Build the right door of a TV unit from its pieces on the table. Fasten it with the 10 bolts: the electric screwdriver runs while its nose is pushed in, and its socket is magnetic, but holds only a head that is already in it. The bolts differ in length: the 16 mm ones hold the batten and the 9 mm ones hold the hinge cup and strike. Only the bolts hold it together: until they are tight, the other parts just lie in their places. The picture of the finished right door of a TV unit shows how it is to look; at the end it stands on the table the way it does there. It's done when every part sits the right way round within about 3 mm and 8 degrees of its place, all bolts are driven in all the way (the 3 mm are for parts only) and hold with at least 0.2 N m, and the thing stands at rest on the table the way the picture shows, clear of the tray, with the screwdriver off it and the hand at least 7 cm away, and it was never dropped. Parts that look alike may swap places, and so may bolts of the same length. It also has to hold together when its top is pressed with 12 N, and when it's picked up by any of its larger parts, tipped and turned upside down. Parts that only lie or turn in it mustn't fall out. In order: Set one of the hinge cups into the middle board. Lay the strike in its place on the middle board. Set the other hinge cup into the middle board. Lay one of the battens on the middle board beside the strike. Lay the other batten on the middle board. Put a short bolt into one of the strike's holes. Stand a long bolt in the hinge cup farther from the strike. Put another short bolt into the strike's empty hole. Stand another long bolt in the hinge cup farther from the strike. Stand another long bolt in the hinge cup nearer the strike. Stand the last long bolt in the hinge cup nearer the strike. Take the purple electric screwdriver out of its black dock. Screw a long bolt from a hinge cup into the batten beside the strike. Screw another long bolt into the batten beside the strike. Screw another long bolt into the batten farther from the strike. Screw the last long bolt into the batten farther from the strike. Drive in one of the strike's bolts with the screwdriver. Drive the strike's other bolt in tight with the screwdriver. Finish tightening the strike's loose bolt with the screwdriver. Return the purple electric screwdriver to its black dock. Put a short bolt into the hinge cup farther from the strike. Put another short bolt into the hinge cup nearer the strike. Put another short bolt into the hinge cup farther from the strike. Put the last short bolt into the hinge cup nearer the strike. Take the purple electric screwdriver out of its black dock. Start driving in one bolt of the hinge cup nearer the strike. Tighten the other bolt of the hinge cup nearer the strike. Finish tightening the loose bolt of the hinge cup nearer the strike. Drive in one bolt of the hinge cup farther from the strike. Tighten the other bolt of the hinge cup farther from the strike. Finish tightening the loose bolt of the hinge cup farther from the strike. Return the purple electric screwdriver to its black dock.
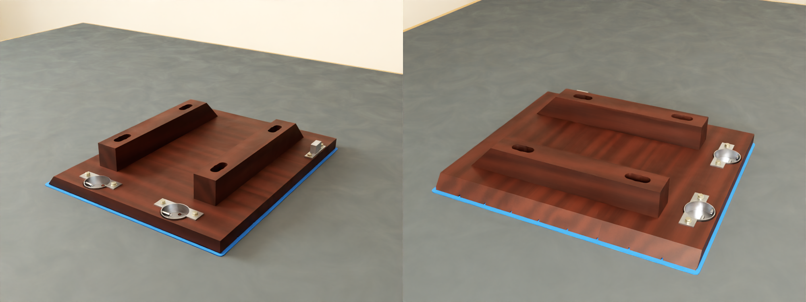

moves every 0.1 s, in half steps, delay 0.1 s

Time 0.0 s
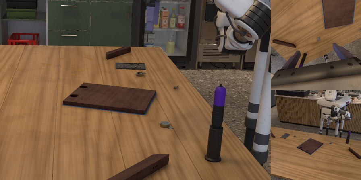C519 R515568601500600500517500599110e585551561

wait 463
R500498500
R500488500
R500472500e500472500
R500456500e502454498
R500446500e502442496
R500446500e500444496
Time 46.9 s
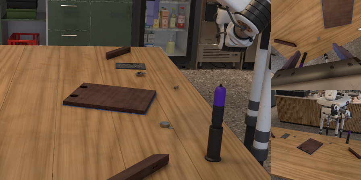C519 R515562601500600500517500599110e585546561

R500452500e500448496
R500462500e500458494
R500478500
hold
hold
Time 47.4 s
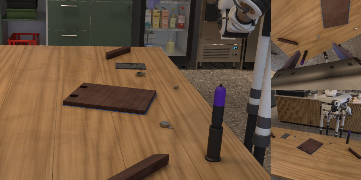C519 R515551601500600500517500599110e585535561

hold
hold
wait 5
B500498502
B501493506
B503486512
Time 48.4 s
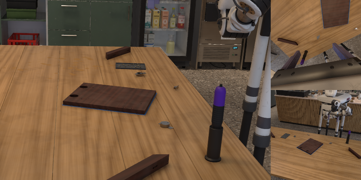C519 R515551600500600500517500599110e585535561

R500500502 B504479517
B505473522
B506468526
B507463530
B507460533
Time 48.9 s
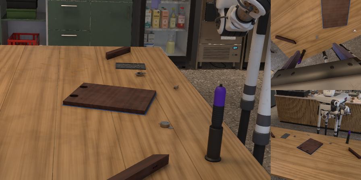C519 R518551603500600500510500599110e589535569

B507459535
B508458535
B508458534
B508460533
B507463531
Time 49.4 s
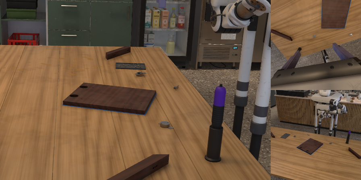C519 R521551609500600500498500600110e597535583

B507466529
B505471525
B504476520
B503483514
B502489509
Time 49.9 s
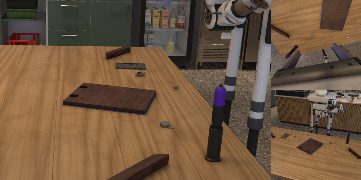C519 R524551614500600500488500599110e602535596

hold
hold
hold
hold
hold
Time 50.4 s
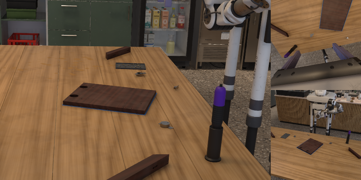C519 R524551614500600500487500599110e602535598

hold
hold
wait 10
R498500498498500502500
R494502494496498504500
R490504492494498508500
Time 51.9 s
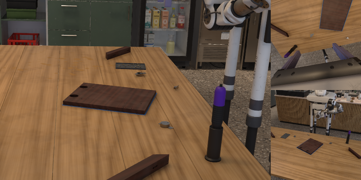C519 R524551614499600500487500599110e602535598

R484504488492498512500
R480504482490498514500
R476504479486498518500e512506500
R471502475484496522500
R467498471481496526500
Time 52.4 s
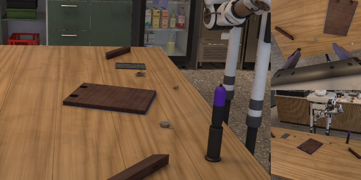C519 R520552611488599492485506599110e604537597

R463494467479498528500e518516502
R461488463475500533500
R459478461471500537500
R459468461469502539500e524518499
R459458461465502541500
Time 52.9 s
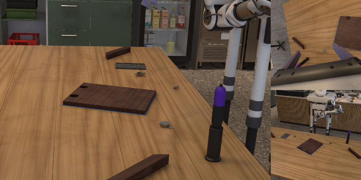C519 R510549602463588472479521595110e608542597

R461446465461504543500e528520503
R465434471457508545500
R471418477453510545500e530526503
R478406486449510547500e532526505
R486396502443512547500e532528507
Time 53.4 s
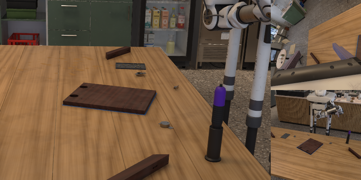C519 R500534593433553449471544585110e615547598

R496388518439516547500e532534507
R505382538435520545500e532534507
R505388556435526543500e532534507
R493418562445532533500e524532507
R475454553462538523500e516526506
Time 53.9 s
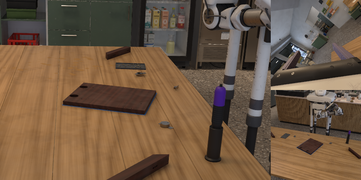C519 R500505600414492449459569559110e623554600

R463486535480542512500e508520502
R458502519490544508500e504514500
R462508513494544508500e502514500
R470512509498544510500
R480506506498542514500
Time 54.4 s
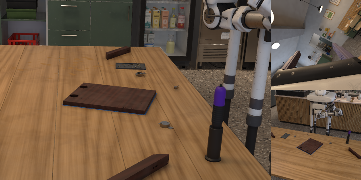C519 R492500609405472486469576558110e625559600

R492502508490538516500
R498500522474534521500
R501500550445530525500
R500512588411524532500
R500532616387518536500
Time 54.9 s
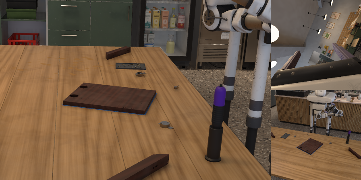C519 R489500615412459524475583550110e625559600

R501556622381518539500
R502578614381520539500
R508598600385524536500
R512614582389528534500
R513624560395532532500
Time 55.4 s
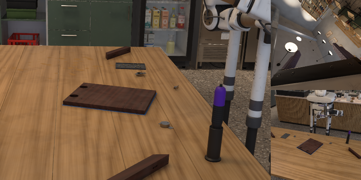C519 R490517644432484571446577465110e616555596

R515628538401536530500
R518630518405540526500
R520626498408542520500e464480493
R522618478414542516500
R521608462420542512500e468482495
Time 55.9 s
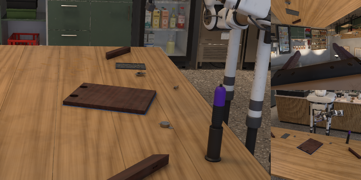C519 R495550652456540580416513447110e607551594

R521598450426542508500
R519584444430542504500e470482497
R519572436436538499500e472484499
R519558434442536495500e474486499
R519544434448534493500
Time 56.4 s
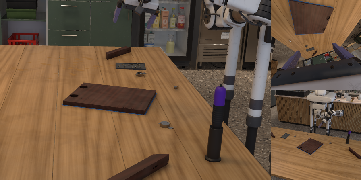C519 R500575639477582552403482485110e600548593

R515534436454530493500e478486500
R513526440458526493500e482492498
R513518444464522491500
R511510452468520491500e484490500
R509506458474516493500
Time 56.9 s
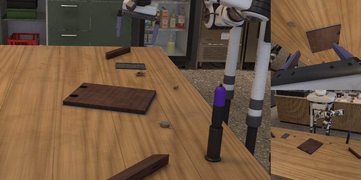C519 R504583622492598519402489518110e595544593

R507504466478514492500e490498500
R505502472484510494500
R504500482488508496500
R504500488492504496500
hold
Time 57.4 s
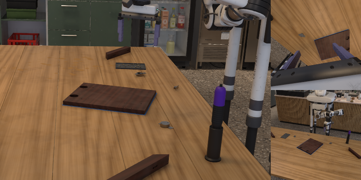C519 R505584613499600502405498530110e592543593

hold
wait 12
R500502500500500500460
R504510496504502500460
R508520494508506498460
R514536488514510496500e514518496
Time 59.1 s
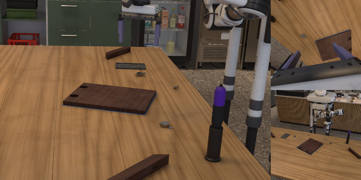C519 R506585613500600501405500531110e592543593

R520552486520514492460e516518498
R524562483524518489500
R524568481528520489500
R526570481528520487500e502546490
R530572483526520485500e498522496
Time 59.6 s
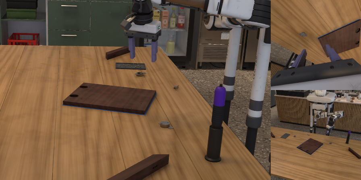C519 R511598609509598519410499544066e595552592

R530570483524520485500e492510498
R530570481524520483500e486508498
R530570481524518483500e478508496
R530572481524518483500e470506495
R528572481524520481500
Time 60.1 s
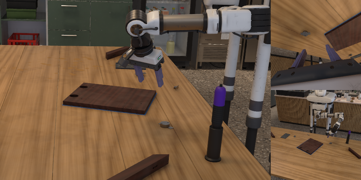C519 R519617604527589537419500559066e592557591

R528572479522520482500e454524495
R524568481520518482500e452518497
R522554482516516484500
R516540488512514488500
R512532492508510490500
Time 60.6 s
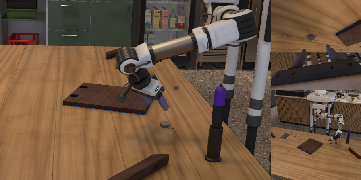C519 R525634599547574547430499571066e582562589

R506514496
hold
hold
hold
hold
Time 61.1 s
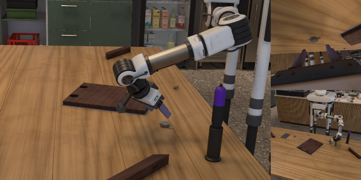C519 R527639598552571548433500574066e579566589

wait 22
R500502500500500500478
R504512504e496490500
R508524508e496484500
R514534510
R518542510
